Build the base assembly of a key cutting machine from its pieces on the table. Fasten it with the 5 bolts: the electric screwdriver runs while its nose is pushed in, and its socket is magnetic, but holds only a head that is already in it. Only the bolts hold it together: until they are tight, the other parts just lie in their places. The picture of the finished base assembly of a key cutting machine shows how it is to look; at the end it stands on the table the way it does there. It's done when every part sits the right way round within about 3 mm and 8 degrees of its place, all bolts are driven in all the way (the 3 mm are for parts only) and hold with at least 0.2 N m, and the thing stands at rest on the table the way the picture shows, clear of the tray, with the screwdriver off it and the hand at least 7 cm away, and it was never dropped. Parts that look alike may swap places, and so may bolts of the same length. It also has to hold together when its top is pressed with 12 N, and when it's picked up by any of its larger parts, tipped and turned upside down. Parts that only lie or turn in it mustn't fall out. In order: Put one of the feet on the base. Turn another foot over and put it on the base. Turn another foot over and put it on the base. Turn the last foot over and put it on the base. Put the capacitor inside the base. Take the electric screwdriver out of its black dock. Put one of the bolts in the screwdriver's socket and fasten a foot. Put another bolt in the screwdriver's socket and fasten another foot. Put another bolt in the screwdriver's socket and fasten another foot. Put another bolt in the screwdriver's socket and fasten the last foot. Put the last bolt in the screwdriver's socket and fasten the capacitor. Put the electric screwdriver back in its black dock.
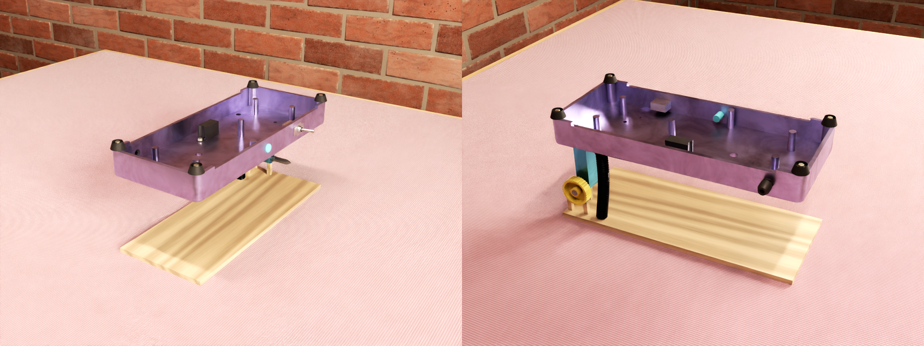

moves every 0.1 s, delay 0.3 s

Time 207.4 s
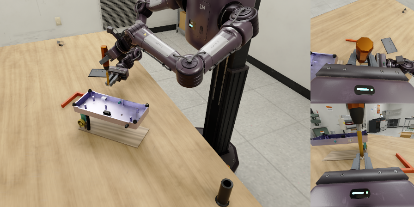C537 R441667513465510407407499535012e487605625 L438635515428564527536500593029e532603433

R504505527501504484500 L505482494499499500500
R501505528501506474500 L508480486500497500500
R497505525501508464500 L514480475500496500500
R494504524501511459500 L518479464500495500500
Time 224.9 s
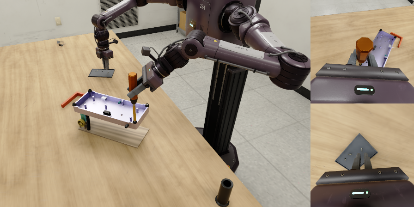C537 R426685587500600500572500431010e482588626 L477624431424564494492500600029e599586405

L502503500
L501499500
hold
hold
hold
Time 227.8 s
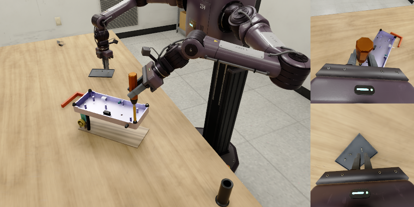C537 R426685587500600500572500431010e482588626 L477624431424564494492500600029e599586405

L501500500
L501502500
L501504500
L501504500
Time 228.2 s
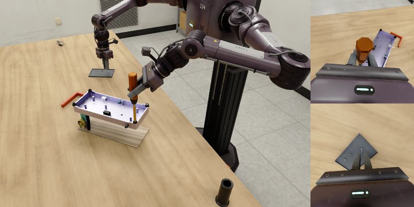C537 R426685587500600500572500431010e482588626 L477624431424564494492500600029e599586405

L501504500
hold
L501504500
hold
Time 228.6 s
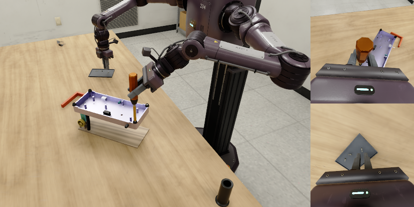C537 R426685587500600500572500431010e482588626 L477625431424564494492500600029e600586405

L501504500
L500505500
hold
hold
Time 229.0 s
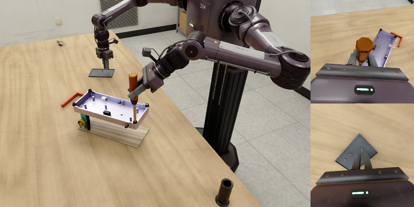C537 R426685587500600500572500431010e482588626 L477625431423564494492500600029e600586405

L501504500
hold
L501505500
hold
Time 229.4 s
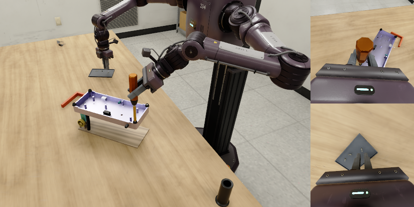C537 R426685587500600500572500431010e482589626 L477626431424564494492500600029e599586405

hold
hold
L501505500
hold
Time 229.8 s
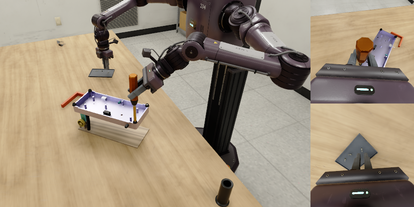C537 R426685587500600500572500431010e482589626 L477626431423564494492500600029e600586405

L501505500
hold
hold
L500505500
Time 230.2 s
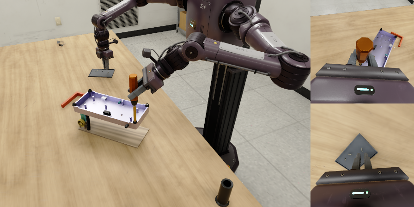C537 R426685587500600500572500431010e482589626 L477626431423564494492500600029e600586405

hold
L501505500
hold
hold
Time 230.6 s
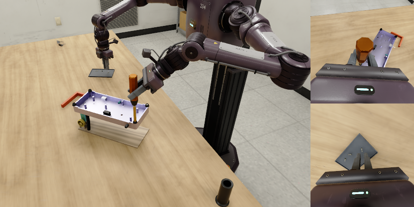C537 R426685587500600500572500431010e482589626 L477626431424564494492500600029e600586405

hold
hold
hold
L501505500
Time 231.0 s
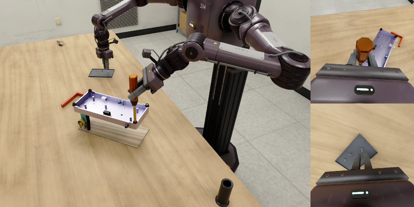C537 R426685587500600500572500431010e482589626 L477626431423564494492500600029e600586405

hold
hold
hold
hold
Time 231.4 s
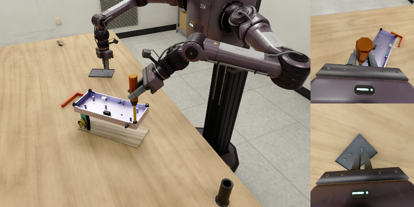C537 R426685587500600500572500431010e482589626 L477626431423564494492500600029e600586405

L501505500
hold
hold
hold
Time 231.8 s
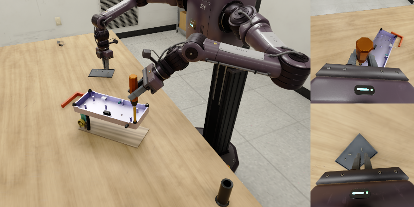C537 R426685587500600500572500431010e482588626 L477627431423564494492500600029e600586405

hold
hold
hold
hold
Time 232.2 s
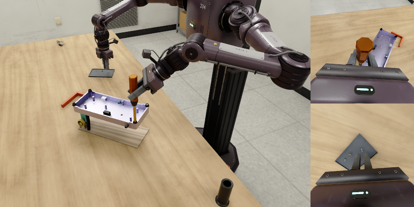C537 R426685587500600500572500431010e482588626 L477627431423564494492500600029e600586405

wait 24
R501501500 L501503500
R500504500 L501499500
R500508500 L501495500
R501510500500499500500 L501489500
R501510500 L502484500
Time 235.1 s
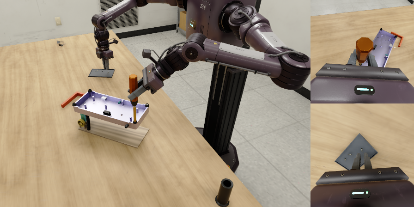C537 R426686587500600500572500431010e482589626 L477626431423564494492500600029e600586405

R502508500 L502483501
R502505501 L502490501
R501502501
L501498500
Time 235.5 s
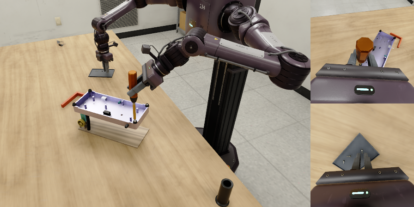C537 R426691587500600500573500432010e481591624 L477621430424564494492500600029e599586404

hold
hold
hold
R501501500
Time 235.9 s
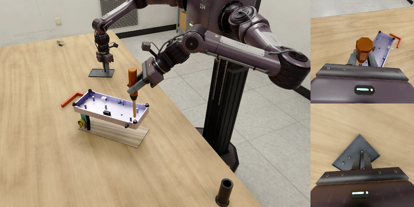C537 R426691587500600500573500432010e481591624 L477620430424564494492500600029e599586404

R501503500
R502503500
R501503500
R501503500
R501503500
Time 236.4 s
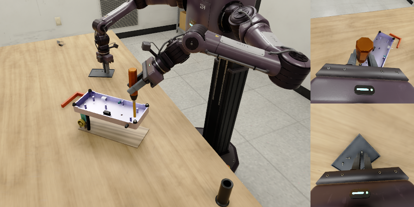C537 R426692587500600500573500432010e481591624 L477620431424564494492500600029e599586404

R501503500
R501504500
R501499500
hold
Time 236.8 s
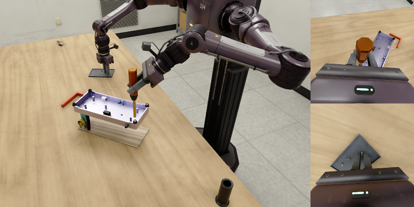C537 R426694587500600500573500432010e481592624 L478620430423564494492500600029e599586404

hold
hold
hold
hold
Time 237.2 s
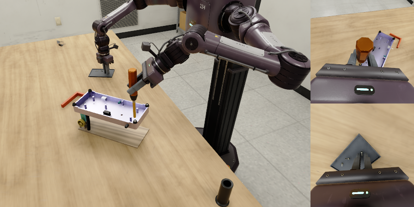C537 R426694587500600500573500432010e481592624 L477620431424564494492500600029e599586404

R501500500500500501490
hold
hold
hold
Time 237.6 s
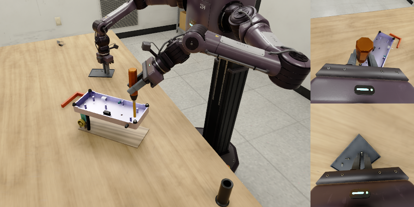C537 R426694587500600500573500432010e481592624 L477620430424564494492500600029e599586404

hold
hold
hold
hold
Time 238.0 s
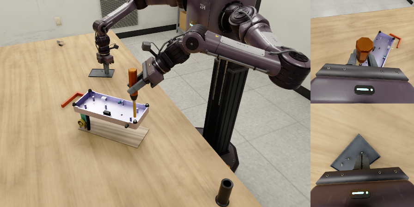C537 R426694587499600500573501432001e481592624 L477620430424564494492500600029e599586404

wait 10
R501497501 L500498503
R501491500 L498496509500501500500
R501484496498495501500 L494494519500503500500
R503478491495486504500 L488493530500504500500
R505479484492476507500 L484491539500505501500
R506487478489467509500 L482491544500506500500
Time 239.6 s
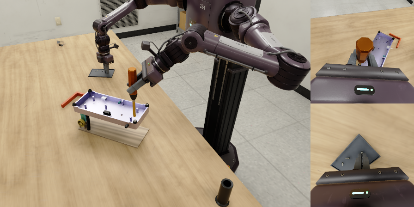C537 R426692586499600500573501432001e482591625 L477620432424564495493500600029e597586404

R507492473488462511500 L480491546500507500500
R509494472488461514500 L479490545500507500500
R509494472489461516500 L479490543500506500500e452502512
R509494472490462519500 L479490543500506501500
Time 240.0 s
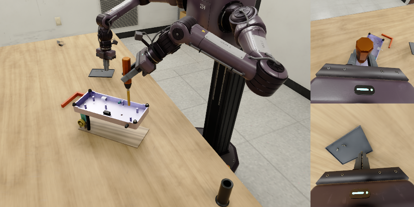C537 R427684580492599487592503461001e487588632 L470617448423564501501500600029e580592405

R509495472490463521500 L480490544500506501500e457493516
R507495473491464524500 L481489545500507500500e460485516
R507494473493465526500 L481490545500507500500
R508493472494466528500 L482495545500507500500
